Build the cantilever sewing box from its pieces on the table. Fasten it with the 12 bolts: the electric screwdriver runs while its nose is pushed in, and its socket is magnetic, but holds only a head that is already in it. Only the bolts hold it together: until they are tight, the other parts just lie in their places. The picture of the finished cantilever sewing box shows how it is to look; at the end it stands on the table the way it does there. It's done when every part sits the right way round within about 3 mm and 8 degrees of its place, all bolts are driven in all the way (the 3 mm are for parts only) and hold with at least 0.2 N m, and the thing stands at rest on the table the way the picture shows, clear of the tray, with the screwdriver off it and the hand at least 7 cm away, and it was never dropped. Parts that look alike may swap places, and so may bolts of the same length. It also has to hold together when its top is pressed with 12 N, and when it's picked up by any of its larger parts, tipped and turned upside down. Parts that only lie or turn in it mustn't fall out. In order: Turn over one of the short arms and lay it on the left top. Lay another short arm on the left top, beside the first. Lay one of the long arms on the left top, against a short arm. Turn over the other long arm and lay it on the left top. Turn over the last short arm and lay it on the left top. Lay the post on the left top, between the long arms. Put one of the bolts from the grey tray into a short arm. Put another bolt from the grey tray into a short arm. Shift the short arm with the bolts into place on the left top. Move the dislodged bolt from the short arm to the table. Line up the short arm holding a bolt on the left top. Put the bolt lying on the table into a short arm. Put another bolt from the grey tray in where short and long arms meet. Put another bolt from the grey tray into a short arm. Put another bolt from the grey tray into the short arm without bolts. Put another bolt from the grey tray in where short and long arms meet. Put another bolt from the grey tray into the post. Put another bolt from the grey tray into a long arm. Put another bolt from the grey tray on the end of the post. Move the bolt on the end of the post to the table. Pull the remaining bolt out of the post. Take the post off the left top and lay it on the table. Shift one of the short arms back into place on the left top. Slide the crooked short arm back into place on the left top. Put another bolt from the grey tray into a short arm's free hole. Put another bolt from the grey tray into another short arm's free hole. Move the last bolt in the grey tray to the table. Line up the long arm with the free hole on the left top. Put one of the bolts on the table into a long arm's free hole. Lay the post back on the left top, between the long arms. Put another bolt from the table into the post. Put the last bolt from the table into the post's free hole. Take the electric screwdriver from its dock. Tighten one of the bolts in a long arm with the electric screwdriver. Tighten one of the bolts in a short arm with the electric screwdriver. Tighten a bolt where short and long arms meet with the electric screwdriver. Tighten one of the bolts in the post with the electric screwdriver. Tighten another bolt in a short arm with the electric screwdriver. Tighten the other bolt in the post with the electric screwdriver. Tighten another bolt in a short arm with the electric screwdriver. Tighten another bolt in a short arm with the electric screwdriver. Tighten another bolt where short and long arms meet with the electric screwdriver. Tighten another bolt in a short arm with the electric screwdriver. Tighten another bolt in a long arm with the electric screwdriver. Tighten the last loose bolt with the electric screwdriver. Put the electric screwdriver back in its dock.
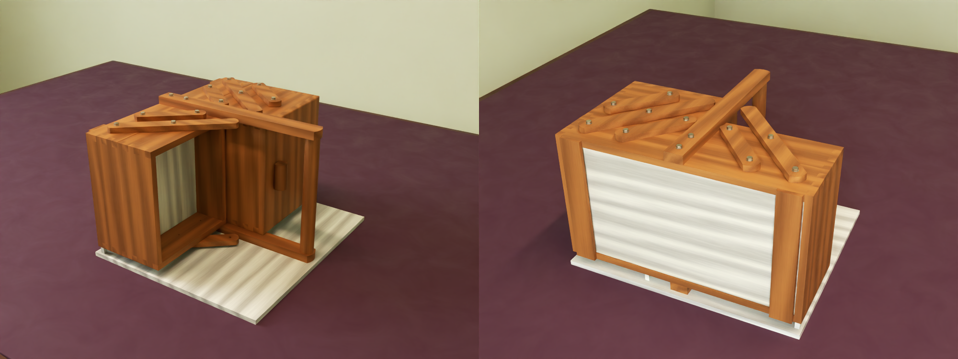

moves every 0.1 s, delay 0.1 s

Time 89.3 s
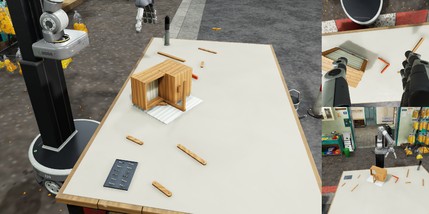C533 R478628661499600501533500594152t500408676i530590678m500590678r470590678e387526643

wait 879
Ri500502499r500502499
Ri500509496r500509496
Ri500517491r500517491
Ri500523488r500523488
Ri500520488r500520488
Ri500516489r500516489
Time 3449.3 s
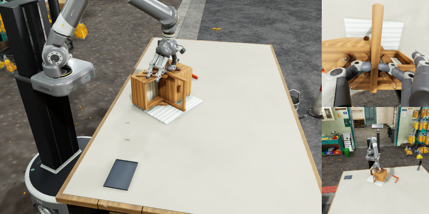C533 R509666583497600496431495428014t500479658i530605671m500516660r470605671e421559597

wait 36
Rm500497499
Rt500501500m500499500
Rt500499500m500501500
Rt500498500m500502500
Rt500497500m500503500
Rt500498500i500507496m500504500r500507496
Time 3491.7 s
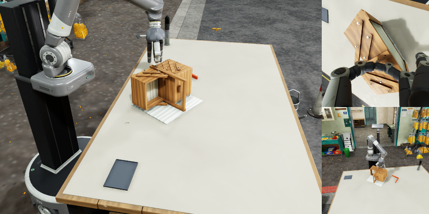C533 R496659598503594465489535593000t500487658i530612667m500508660r470613666e411554586

R500500500499500500500
hold
hold
hold
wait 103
R499501500500497500500
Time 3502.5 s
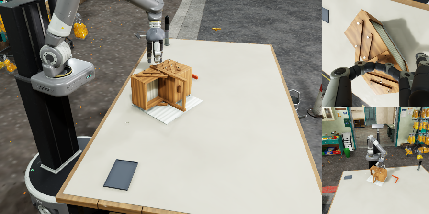C533 R496659598503593464489536593000t500487658i530612667m500508660r470613666e411554586

R499503500498491499500
R498503501497489499500
R498503501498490500500
R499502500499493500500
hold
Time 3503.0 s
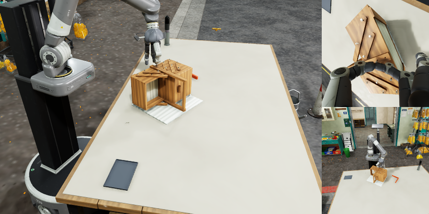C533 R495661598509592462475539589000t500487658i530612667m500508660r470613666e409553587

hold
hold
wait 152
R500502500
R500503500
R500502500
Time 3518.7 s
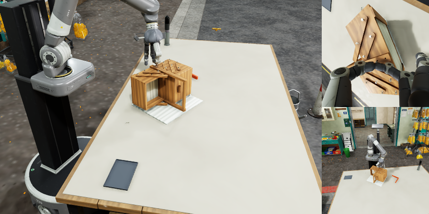C533 R495661598510592462474539588000t500487658i530612667m500508660r470613666e408553587

hold
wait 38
R500501500
hold
R500501500
hold
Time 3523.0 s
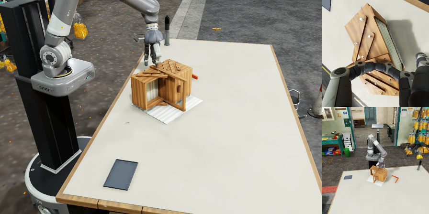C533 R495662599510592462474539588000t500487658i530612667m500508660r470613666e409553587

hold
hold
hold
hold
hold
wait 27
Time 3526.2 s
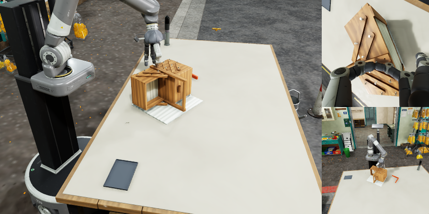C533 R495662599510592462474539588000t500487658i530612667m500508660r470613666e409553587

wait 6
R500501500
hold
hold
hold
hold
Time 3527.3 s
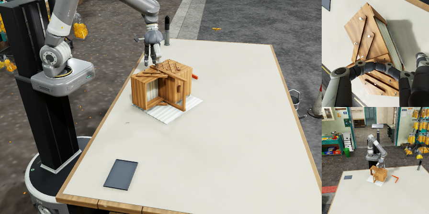C533 R495662599510592462474539588000t500487658i530612667m500508660r470613666e409553587

hold
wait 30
R500502499e498503500
R500503499
R500502500
hold
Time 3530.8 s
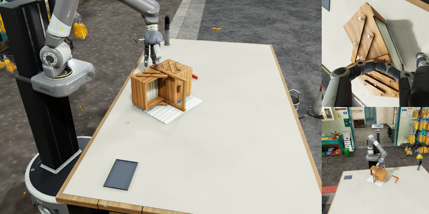C533 R495663598510592462474539588000t500487658i530612667m500508660r470613666e409554587

hold
hold
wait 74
Rt500501500m500499500
Rt500499500m500501500
Rt500498500m500502500
